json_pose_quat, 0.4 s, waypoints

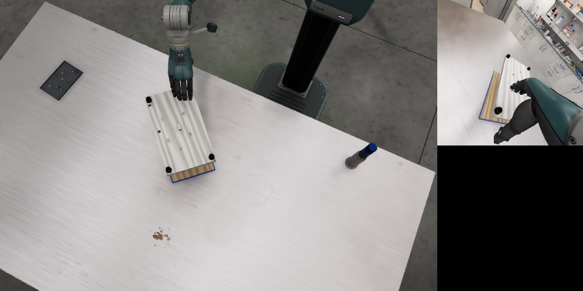R 468 -313 214, 1 0 -100, 87 49 0, 96, tips 15 -12 123, 21 105 124, 4 106 126, -13 107 121, -28 103 103. Base. Camera 943 26 1310, -28 -13 -95, -44 90 1
{"arm": {"position": [0.468, -0.313, 0.214], "rotation": [0.003, 0.506, 0.862, 0.001], "gripper": 0.096, "thumb": [0.015, -0.012, 0.123], "index": [0.021, 0.105, 0.124], "middle": [0.004, 0.106, 0.126], "ring": [-0.013, 0.107, 0.121], "little": [-0.028, 0.103, 0.103]}, "base": [0.000, 0.000, 0.000]}

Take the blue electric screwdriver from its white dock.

{"arm": {"position": [0.519, -0.201, 0.210], "rotation": [0.140, 0.366, 0.919, -0.028], "thumb": [0.015, -0.013, 0.123], "ring": [-0.013, 0.106, 0.121], "little": [-0.028, 0.105, 0.102]}}
